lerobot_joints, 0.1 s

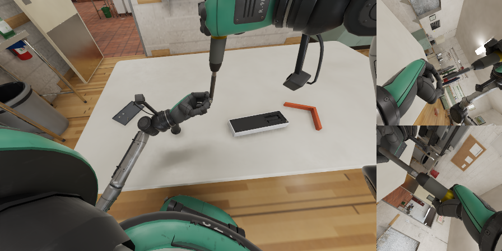R joints 65 22 -38 124 64 -54 -80, 462 102 426, 83 55 -10, -56 83 -7, 0, tips 36 65 101, 19 35 71, 5 34 70, -9 31 65, -22 30 63. L joints -8 13 0 124 108 -47 21, 409 62 236, -8 -94 33, -100 9 0, 0, tips 18 -38 106, 19 -51 108, 7 -44 70, -10 -41 62, -22 -39 56. Torso joints 219. Base. Head 20 46. Camera 141 27 498, 53 24 -81, 34 -94 -5
{"right_j1.pos": 64.7, "right_j2.pos": 22.5, "right_j3.pos": -38.4, "right_j4.pos": 124.1, "right_j5.pos": 64.4, "right_j6.pos": -54.0, "right_j7.pos": -80.2, "right_grip.pos": 0, "right_thumb_x.pos": 36.2, "right_thumb_y.pos": 65.5, "right_thumb_z.pos": 101.3, "right_index_x.pos": 19.4, "right_index_y.pos": 35.2, "right_index_z.pos": 71.0, "right_middle_x.pos": 5.2, "right_middle_y.pos": 34.3, "right_middle_z.pos": 70.3, "right_ring_x.pos": -9.1, "right_ring_y.pos": 30.7, "right_ring_z.pos": 65.5, "right_little_x.pos": -21.7, "right_little_y.pos": 30.0, "right_little_z.pos": 62.7, "left_j1.pos": -8.2, "left_j2.pos": 12.5, "left_j3.pos": 0.0, "left_j4.pos": 124.4, "left_j5.pos": 107.6, "left_j6.pos": -47.2, "left_j7.pos": 20.9, "left_grip.pos": 0, "left_thumb_x.pos": 17.7, "left_thumb_y.pos": -38.5, "left_thumb_z.pos": 106.3, "left_index_x.pos": 19.1, "left_index_y.pos": -51.4, "left_index_z.pos": 108.1, "left_middle_x.pos": 6.5, "left_middle_y.pos": -43.9, "left_middle_z.pos": 70.3, "left_ring_x.pos": -9.8, "left_ring_y.pos": -40.7, "left_ring_z.pos": 62.5, "left_little_x.pos": -21.6, "left_little_y.pos": -39.3, "left_little_z.pos": 56.5, "t1.pos": 218.9, "forward.pos": 0.0, "left.pos": 0.0, "turn_left.pos": 0.0, "pan.pos": 19.9, "tilt.pos": 46.0}

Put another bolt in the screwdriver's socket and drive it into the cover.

{"right_j1.pos": 63.7, "right_j2.pos": 23.0, "right_j3.pos": -38.8, "right_j4.pos": 124.6, "right_j5.pos": 64.1, "right_j6.pos": -53.6, "right_j7.pos": -80.4, "right_grip.pos": 0, "right_thumb_x.pos": 34.3, "right_thumb_y.pos": 71.1, "right_thumb_z.pos": 98.0, "right_index_x.pos": 21.0, "right_index_y.pos": 44.1, "right_index_z.pos": 57.4, "right_middle_x.pos": 5.5, "right_middle_y.pos": 45.2, "right_middle_z.pos": 58.1, "right_ring_x.pos": -10.2, "right_ring_y.pos": 42.8, "right_ring_z.pos": 50.7, "right_little_x.pos": -22.6, "right_little_y.pos": 38.1, "right_little_z.pos": 44.9, "left_j1.pos": -7.8, "left_j2.pos": 14.0, "left_j3.pos": 0.2, "left_j4.pos": 125.2, "left_j5.pos": 106.1, "left_j6.pos": -47.1, "left_j7.pos": 21.6, "left_grip.pos": 0, "left_thumb_x.pos": 18.3, "left_thumb_y.pos": -40.4, "left_thumb_z.pos": 106.1, "left_index_x.pos": 19.1, "left_index_y.pos": -50.1, "left_index_z.pos": 107.1, "left_middle_x.pos": 6.5, "left_middle_y.pos": -44.0, "left_middle_z.pos": 70.4, "left_ring_x.pos": -9.8, "left_ring_y.pos": -40.8, "left_ring_z.pos": 63.0, "left_little_x.pos": -21.4, "left_little_y.pos": -39.3, "left_little_z.pos": 56.4, "t1.pos": 218.9, "forward.pos": 0.0, "left.pos": 0.0, "turn_left.pos": 0.0, "pan.pos": 19.9, "tilt.pos": 46.0}
